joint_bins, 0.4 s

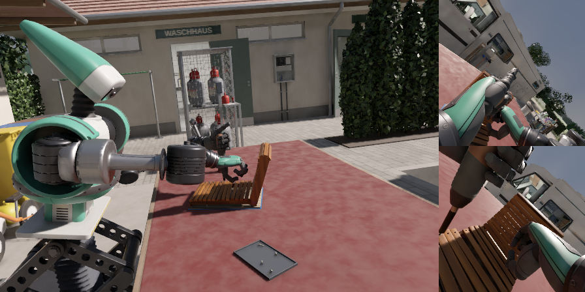R joints 93 7 -99 95 18 -76 91, 558 143 90, 40 6 -91, 89 20 41, 1, tips 18 35 106, 19 58 108, 7 44 74, -10 40 66, -21 39 60. L joints 10 39 11 109 126 -49 13, 507 213 235, -1 -100 7, -99 0 -15, 0, tips 66 -95 79, 21 -44 78, 5 -42 77, -11 -35 73, -28 -43 75. Torso joints 179. Base. Camera 361 -936 481, 11 97 -22, 99 -14 -9

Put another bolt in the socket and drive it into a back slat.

128 128 128 128 128 128 128 2 128 128 128 128 128 128 128 128 128 128 128 128 128 128 128 130 128 126 126 127 128 128 1 128 128 128 128 128 128 128 128 128 128 128 128 128 128 128 128 128 128 128
